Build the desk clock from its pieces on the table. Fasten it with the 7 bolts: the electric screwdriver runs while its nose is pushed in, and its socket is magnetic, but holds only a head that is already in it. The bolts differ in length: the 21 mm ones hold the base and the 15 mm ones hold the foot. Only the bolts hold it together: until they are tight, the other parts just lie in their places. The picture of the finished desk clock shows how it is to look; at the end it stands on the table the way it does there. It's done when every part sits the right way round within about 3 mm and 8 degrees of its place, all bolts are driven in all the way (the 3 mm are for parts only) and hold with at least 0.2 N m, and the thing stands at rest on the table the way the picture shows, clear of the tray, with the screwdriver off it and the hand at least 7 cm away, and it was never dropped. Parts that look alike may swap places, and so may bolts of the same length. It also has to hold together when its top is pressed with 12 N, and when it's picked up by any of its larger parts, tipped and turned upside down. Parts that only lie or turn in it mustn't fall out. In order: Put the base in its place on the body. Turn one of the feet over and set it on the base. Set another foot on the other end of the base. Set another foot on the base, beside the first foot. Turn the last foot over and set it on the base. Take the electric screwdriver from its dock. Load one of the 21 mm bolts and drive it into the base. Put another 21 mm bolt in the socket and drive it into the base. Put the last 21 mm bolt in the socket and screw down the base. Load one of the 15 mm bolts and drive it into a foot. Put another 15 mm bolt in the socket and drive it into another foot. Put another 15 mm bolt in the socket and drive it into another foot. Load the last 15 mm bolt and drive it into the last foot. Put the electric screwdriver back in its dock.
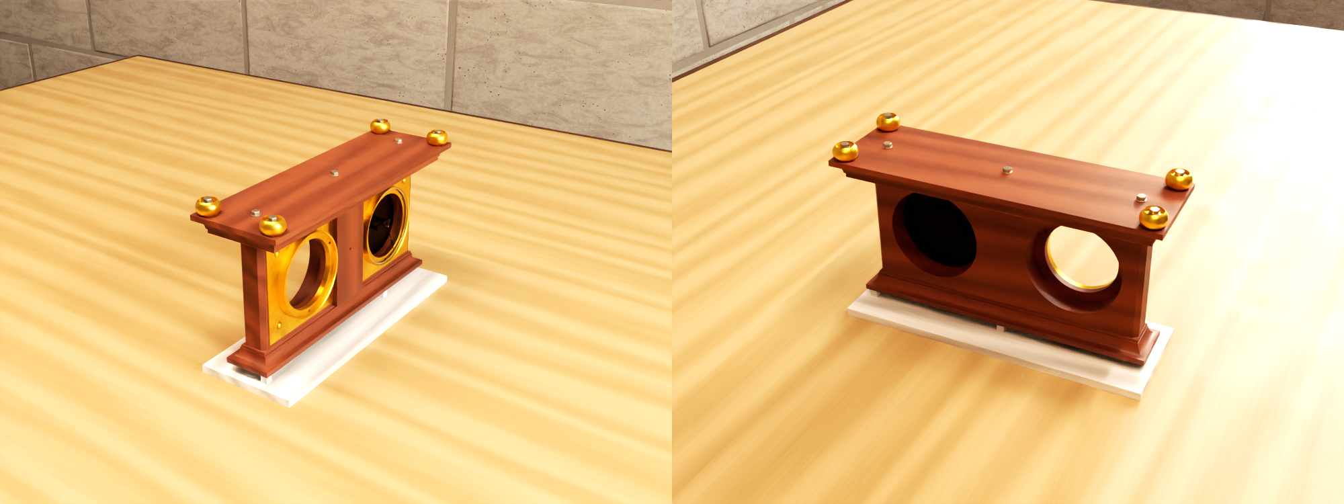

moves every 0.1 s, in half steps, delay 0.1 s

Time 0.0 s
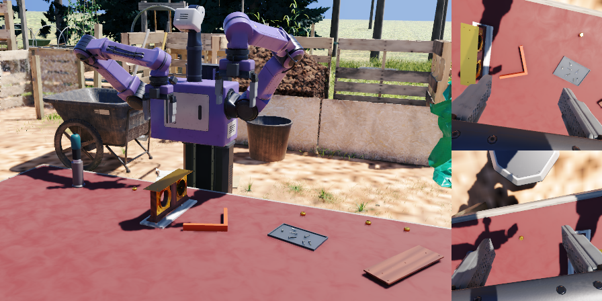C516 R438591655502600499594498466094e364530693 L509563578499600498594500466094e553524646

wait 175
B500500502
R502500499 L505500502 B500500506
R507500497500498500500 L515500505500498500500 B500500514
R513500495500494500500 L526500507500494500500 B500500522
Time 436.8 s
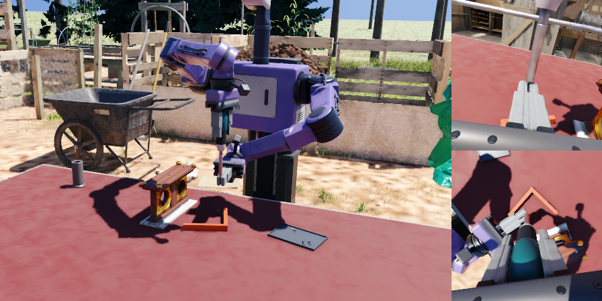C516 R499581563499600498440498420035e457528636 L496616560475513404403501525002e574573575

R499508503
R499510503
R500512500
hold
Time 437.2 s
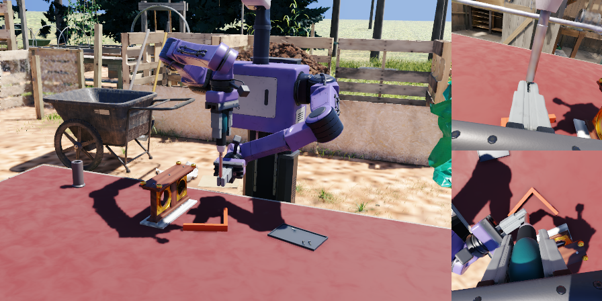C516 R499581563499600498440498420035e456529636 L496616560475513404403501525002e574573575

hold
R501502502
R499498503
R499496503
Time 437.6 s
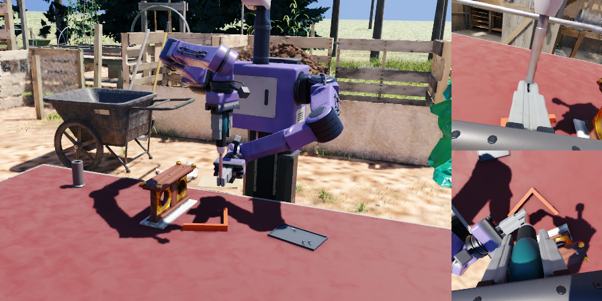C516 R499582563499600498440498420035e456529636 L496616560475514404403501525002e574573574

R500496500
hold
hold
hold
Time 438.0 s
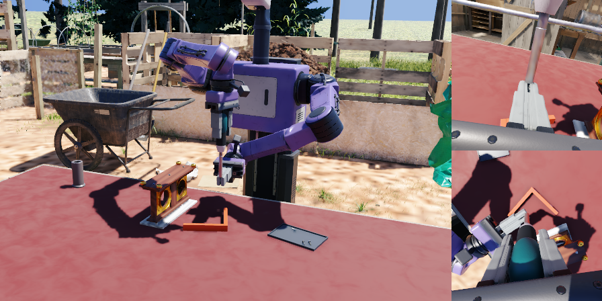C516 R499581563499600498440498420035e456529636 L496616560475513404403501525002e574573575

hold
hold
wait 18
L501498502500500500514
L501498502500500500509
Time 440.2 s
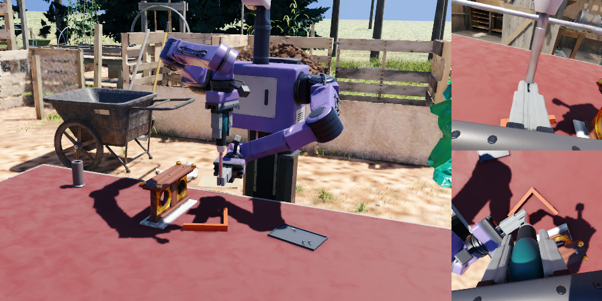C516 R499581563499600498440498420035e456529636 L496616560475513404403501525002e574573575

R501498502
R501496502
hold
hold
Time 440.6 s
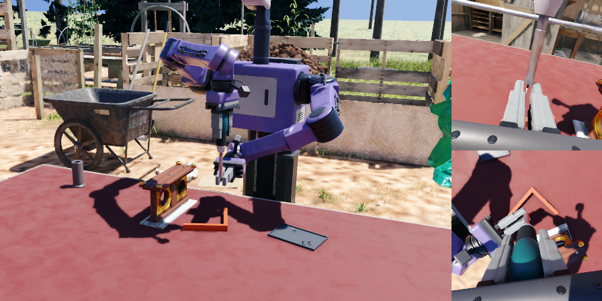C516 R499581563499600498440498420035e456529636 L496616560475513404403501525011e575573574

hold
L500500500
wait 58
R499492503 L501498506
R499484503 L502498512
R495474512 L507500517504498500500
R489468522 L512502518512498498500
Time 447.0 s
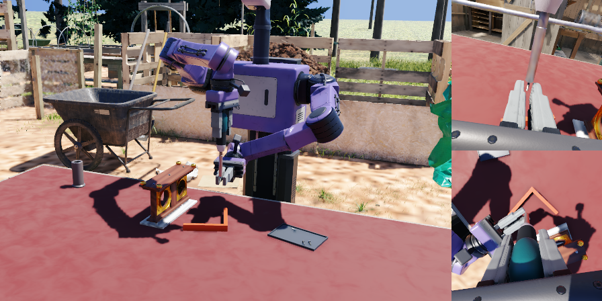C516 R499580563499600498440498420035e456528636 L496616561475513404403501525011e575574575

R477468542 L517506516520498496500
R465472562 L520508512528500494500
R452480580 L522512504534500491500
R444490591 L522514499540498490500e536464492
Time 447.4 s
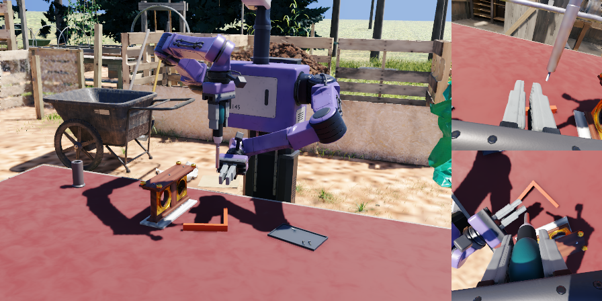C516 R495575569499600498440497420035e449524641 L499617564476524406403500525011e577573574

R441496597 L523516497542498489500
R443498601 L524516498542498489500
R446498599 L524516498542498489500
R450498597 L526514498542498489500e545476499
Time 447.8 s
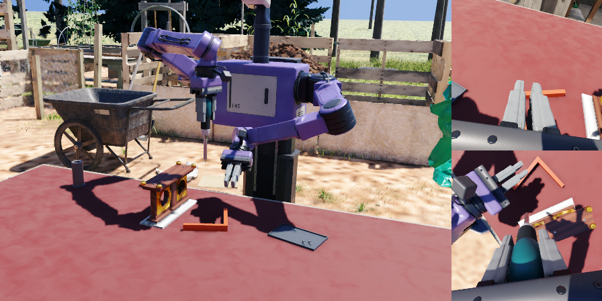C516 R485574586499600497440497420035e433520653 L503621563479549415403500524011e584566573

R457500584 L526514498541496492500
R465502566 L528514497541496492500
R477506542 L529514496541496492500
R487508523 L531514495543496491500e544488506
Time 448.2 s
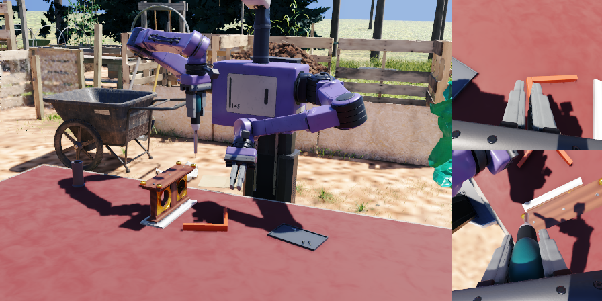C516 R477574602499600498440497420035e422521666 L508624563484570430402500522011e592562573

R494508510 L532516497543494491500
R499508503 L530514497543494491500
R500506500 L531514499541492492500
R498504501 L531512499542492494500
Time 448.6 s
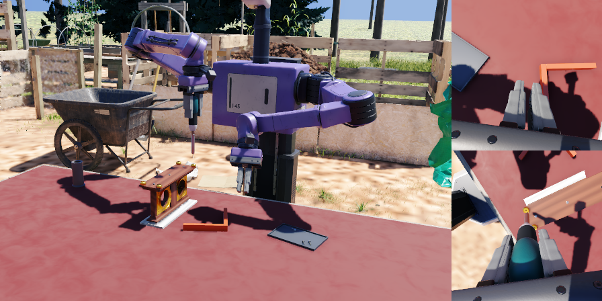C516 R475576604499600498440498420035e419522669 L513627563491587451402500519011e600560574

L533514498542492494500e532504508
L535512497541490496500
L537514496541488496500
L538512495540488495500
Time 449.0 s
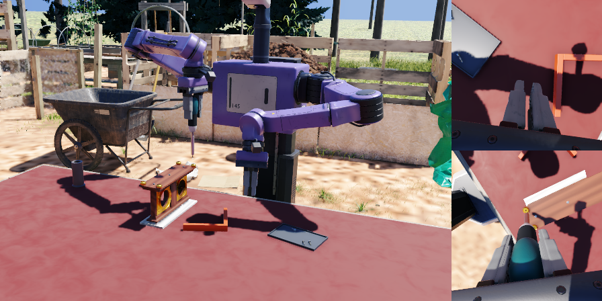C516 R475577605499600498440498420035e419522669 L519630563496597475401500514011e605560575

L537512496541486496500
L537512496539486497500
L540514495538482500500
L544512493537480501500e525512509
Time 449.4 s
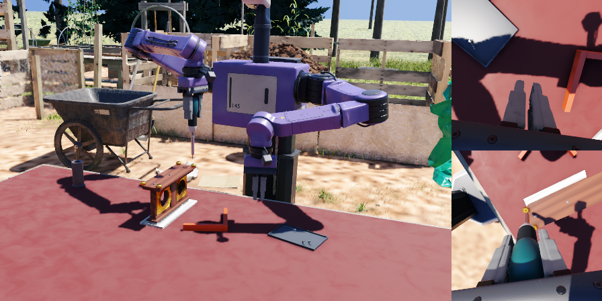C516 R475577605499600498440498420035e419522668 L526633563500600500400500505011e610560576

Re503502501 L545512492535478502500
L547510491535476502500e527514513
L547510491530474502500
R501502502 L549516490529470503500
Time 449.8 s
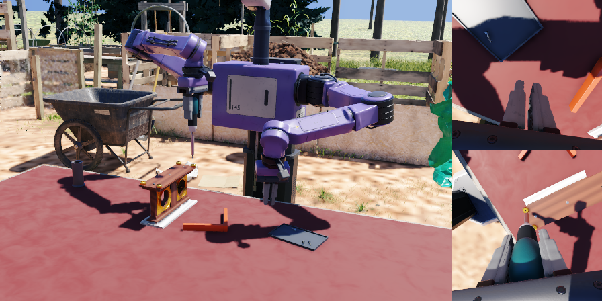C516 R475576604499600498440498420035e420522669 L534635561497597523400499492011e615561578

L550516487522466504500
L551514484520464503500
L548514484514466504500
L542512485511470503500
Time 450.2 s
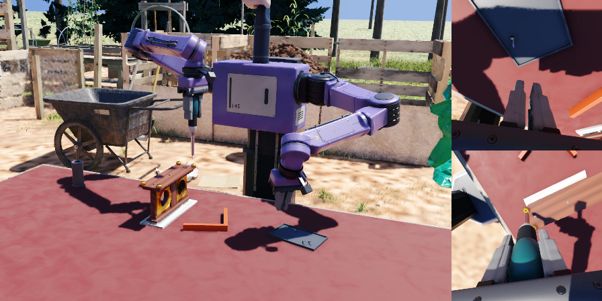C516 R475577604499600498440498420035e419522668 L543638559489593536404500471011e621563582

L532508488506476503500
L520504491503482501500
L512502496
L504500498502496499500
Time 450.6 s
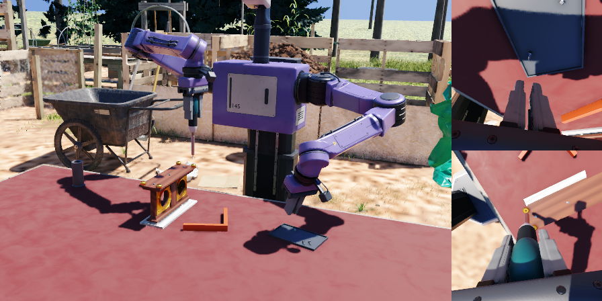C516 R475577604499600498440498420035e419522668 L550640556481590538410500456011e626563585

L500500500
hold
hold
hold
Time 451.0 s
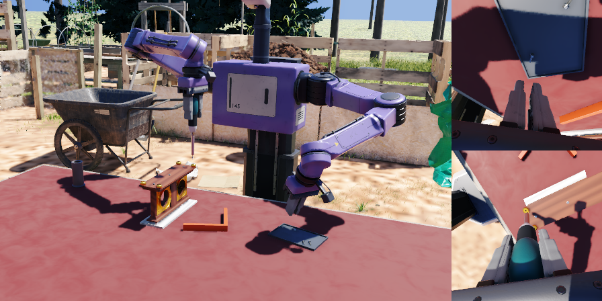C516 R475577604499600498440498420035e419522668 L550640556480590539411500454011e626563585

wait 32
R501500502
R501502502
R503506501
R503508501
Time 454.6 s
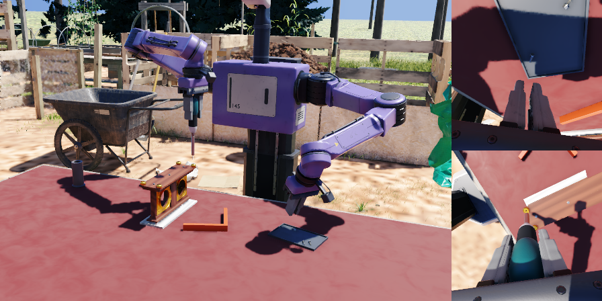C516 R475577605499600498440498420035e419522668 L550640556480590539411500454011e626563585

R503510501
R501510502
R501508502
R501508502
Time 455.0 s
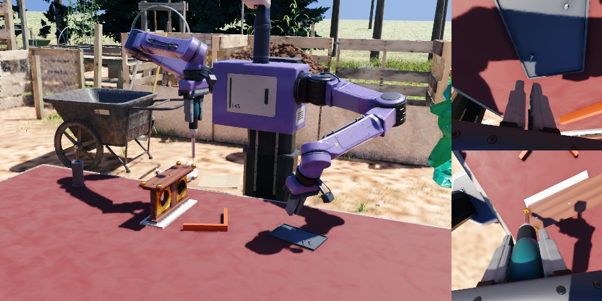C516 R476579605499600498440498420035e419523668 L550640556480590539411500454011e626563585

R501506502
R501506502
R500506500
R500506500
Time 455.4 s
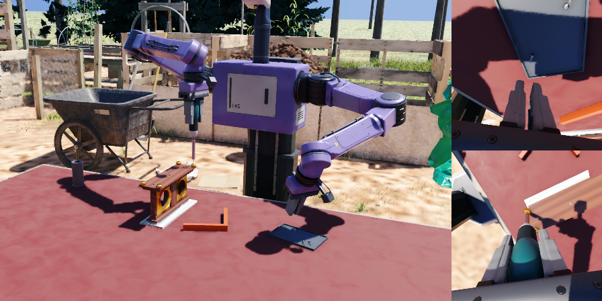C516 R476581605499600498440498420035e419523668 L550640556480590539411500454011e626563585

R500504500
R500504500
R500504500
R498504501
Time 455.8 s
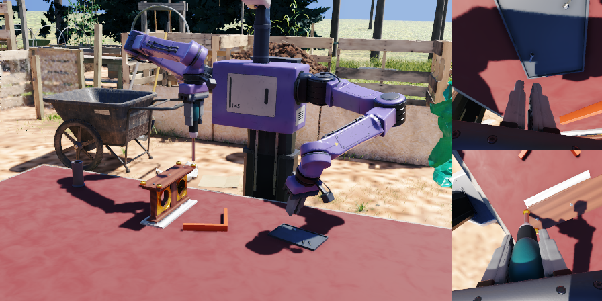C516 R476582605499600498440498420035e419524667 L550640556480590539411500454011e626563585

R499502503
R499502503
hold
hold
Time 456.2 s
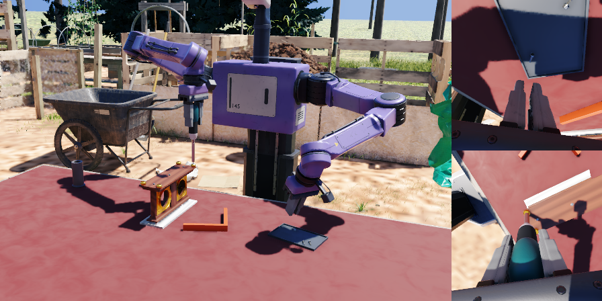C516 R475583605499600498440498420035e418524668 L550640556480590539411500454011e626563585

R500498500
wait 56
R500498500
R500500500
R500504500
R500508500
R500510500
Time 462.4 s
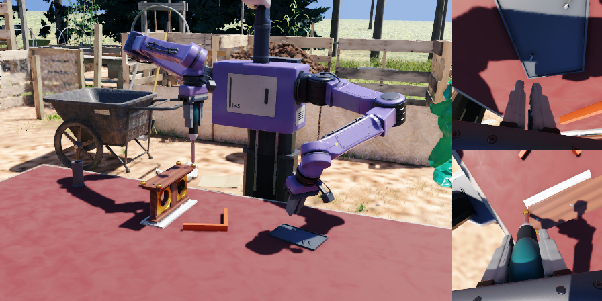C516 R475584605499600498440498420035e418524667 L550640556480590539411500454011e626563585

R501512502
hold
R500508500
hold
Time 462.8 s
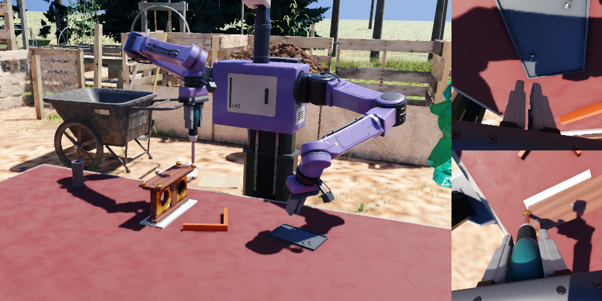C516 R475585605498600498440497420035e418525667 L550640556480590539411500454011e626563585

hold
hold
R500508500
hold
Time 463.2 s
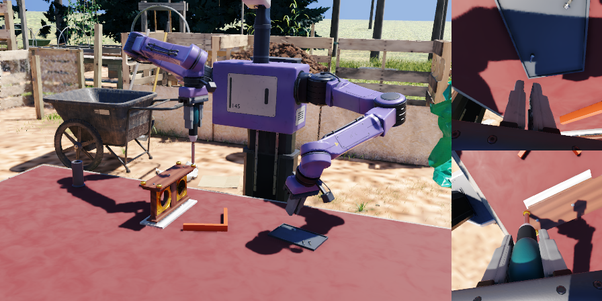C516 R475585605499600498440498420035e418525667 L550640556480590539411500454011e626563585

hold
R498506501
hold
R498508501
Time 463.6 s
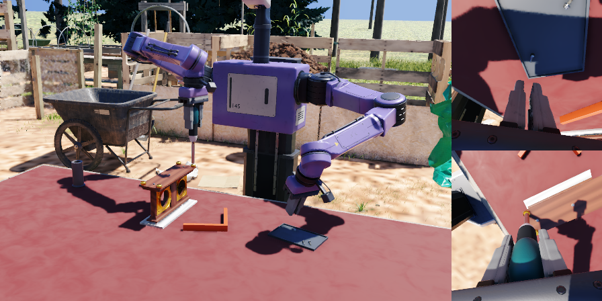C516 R475585605499600498440498420035e418525667 L550640556480590539411500454011e626563585

R500508500
hold
hold
R502508499
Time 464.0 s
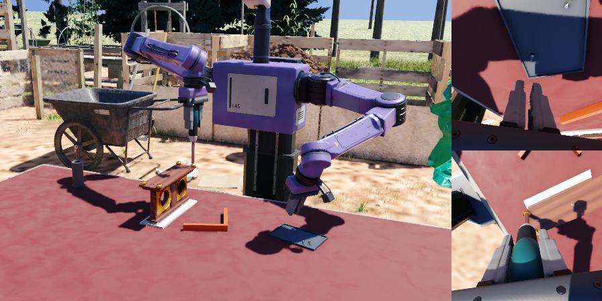C516 R475585605499600498440498420035e418525667 L550640556480590539411500454011e626563585

hold
hold
hold
R501506502
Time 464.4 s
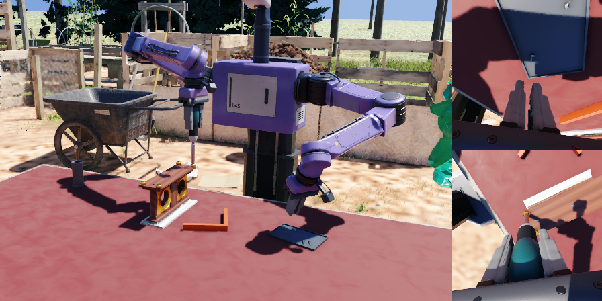C516 R475585605498600498440498420035e418525667 L550640556480590539411500454011e626563585

R501508502
hold
R498508501
hold
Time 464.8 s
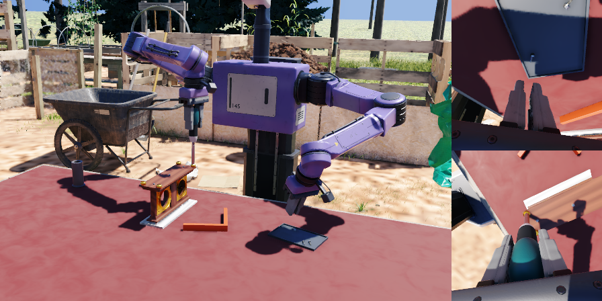C516 R476585605498600498440497420035e418525667 L550640556480590539411500454011e626563585

hold
hold
R500508500
hold
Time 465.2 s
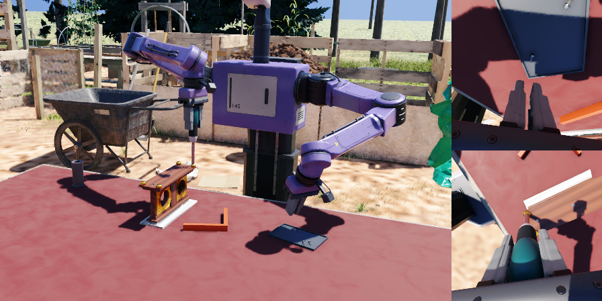C516 R475586605499600498440498420035e418525667 L550640556480590539411500454011e626563585

hold
hold
hold
R500508500
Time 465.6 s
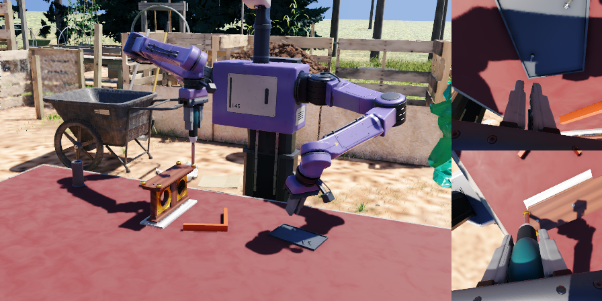C516 R475586605499600498440498420035e418525667 L550640556480590539411500454011e626563585

hold
hold
hold
hold
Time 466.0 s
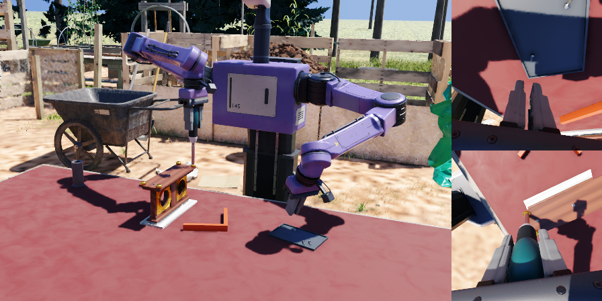C516 R475586605499600498440498420035e418525667 L550640556480590539411500454011e626563585

R500508500
hold
hold
hold
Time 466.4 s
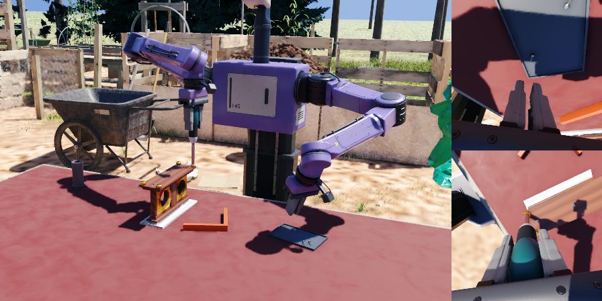C516 R475586605499600498440498420035e418525667 L550640556480590539411500454011e626563585

hold
R500508500
hold
hold
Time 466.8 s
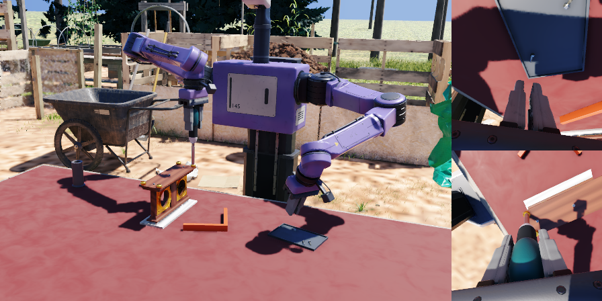C516 R475586605499600498440498420035e418525667 L550640556480590539411500454011e626563585

hold
hold
hold
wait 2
Re508480507
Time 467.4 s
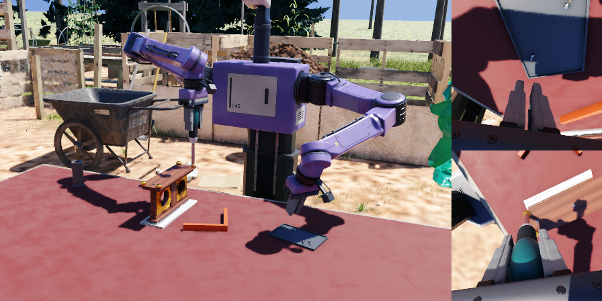C516 R475586605498600498440498420035e418525667 L550640556480590539411500454011e626563585

hold
hold
hold
hold
